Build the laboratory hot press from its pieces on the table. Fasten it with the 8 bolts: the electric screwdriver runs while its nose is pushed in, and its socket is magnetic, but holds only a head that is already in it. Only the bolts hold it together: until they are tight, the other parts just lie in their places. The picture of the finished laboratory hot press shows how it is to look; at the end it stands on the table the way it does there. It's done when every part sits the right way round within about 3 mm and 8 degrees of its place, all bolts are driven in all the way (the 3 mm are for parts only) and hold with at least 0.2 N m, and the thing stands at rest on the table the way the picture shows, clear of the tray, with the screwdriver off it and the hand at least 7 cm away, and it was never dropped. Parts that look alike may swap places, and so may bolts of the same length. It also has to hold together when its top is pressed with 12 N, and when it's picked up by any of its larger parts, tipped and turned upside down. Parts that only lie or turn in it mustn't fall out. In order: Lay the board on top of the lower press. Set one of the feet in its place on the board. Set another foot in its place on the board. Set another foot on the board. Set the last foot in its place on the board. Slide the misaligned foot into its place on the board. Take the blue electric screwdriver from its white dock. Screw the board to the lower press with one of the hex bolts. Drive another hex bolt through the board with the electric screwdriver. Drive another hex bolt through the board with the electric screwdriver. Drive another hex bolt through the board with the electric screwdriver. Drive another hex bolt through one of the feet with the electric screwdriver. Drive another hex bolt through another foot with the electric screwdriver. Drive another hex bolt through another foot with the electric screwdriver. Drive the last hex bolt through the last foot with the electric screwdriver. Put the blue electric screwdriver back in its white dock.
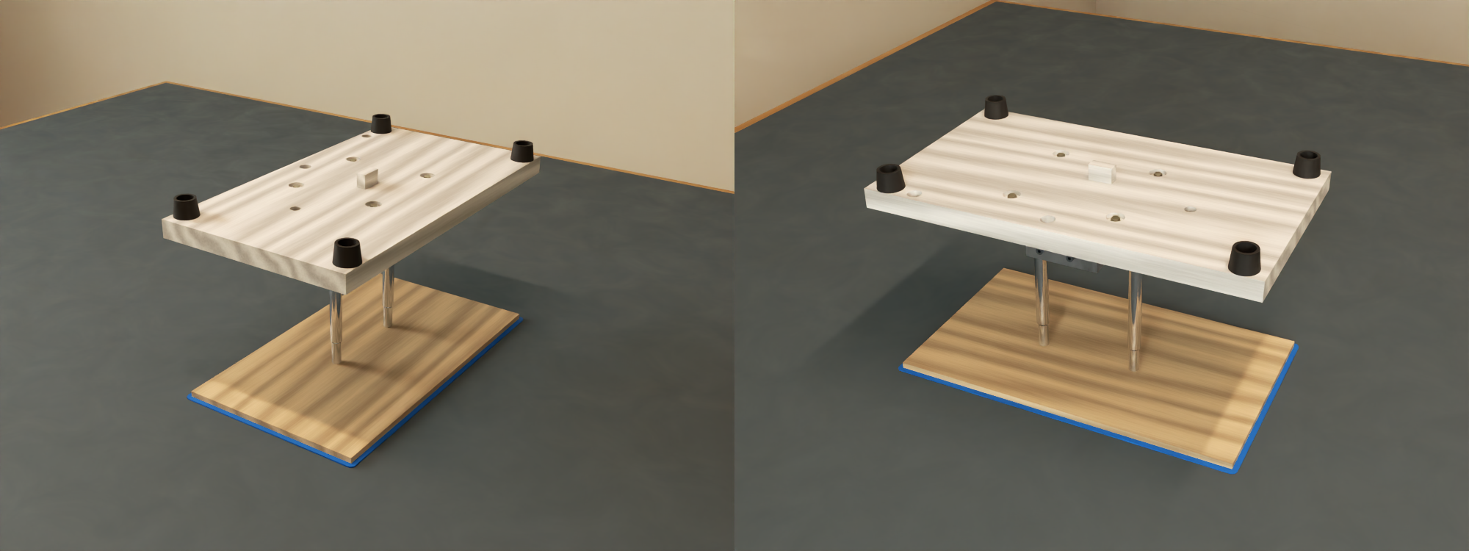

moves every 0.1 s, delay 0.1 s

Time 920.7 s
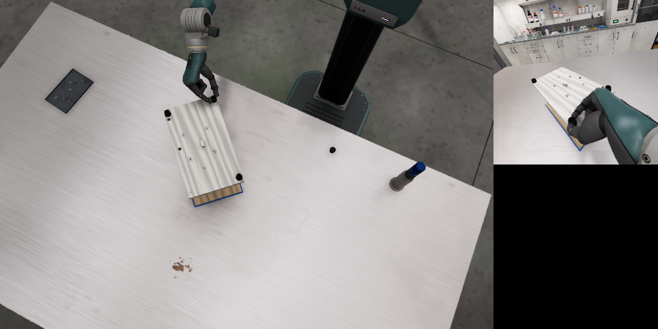C572 R475782396552572454434499425005t515532624i516560626m507545563r490543556l478542551e494759514

hold
hold
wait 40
R501500501499500501500
hold
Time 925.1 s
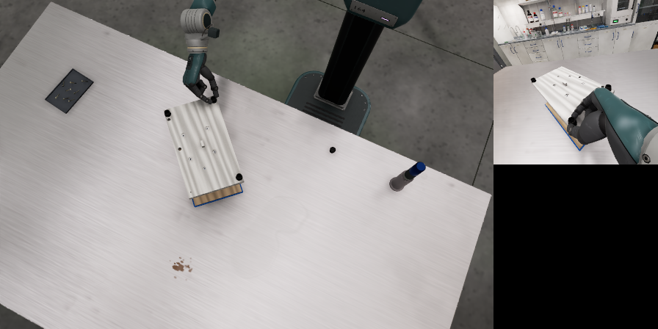C572 R475783396551572453434498425005t515532624i516560626m507545563r490543556l478542551e495760514

R502500501498500501500
R501500500
Rt500505498i501494498
R501501500t500498500i500503500
